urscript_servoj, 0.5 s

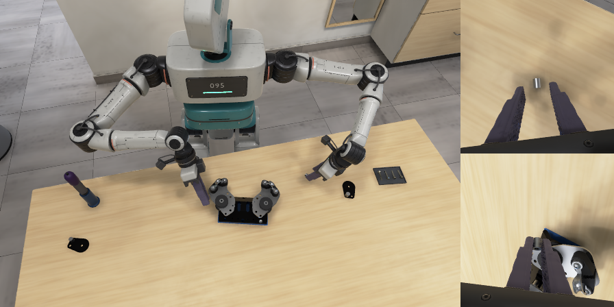R joints 79 40 -82 126 -120 78 -8, 446 -57 128, 41 27 -87, -90 -3 -44, 14. L joints 78 83 -92 109 -77 84 70, 314 367 47, -24 -25 -94, -72 70 0, 39. Torso joints 305. Base. Camera 892 23 1114, -54 1 -84, 4 100 -1
servoj([1.3785, 0.6927, -1.4295, 2.2062, -2.0950, 1.3570, -0.1377]) # right
rq_move(227) # right
servoj([1.3570, 1.4487, -1.5983, 1.9102, -1.3398, 1.4651, 1.2191]) # left
rq_move(176) # left
set_torso([0.305])
set_base([0.000, 0.000, 0.0000])

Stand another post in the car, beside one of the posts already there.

servoj([1.2246, 0.5034, -1.3296, 2.0460, -2.0852, 1.1337, 0.1495]) # right
rq_move(255) # right
servoj([1.3542, 1.4477, -1.6003, 1.9089, -1.3410, 1.4610, 1.2177]) # left
set_torso([0.307])
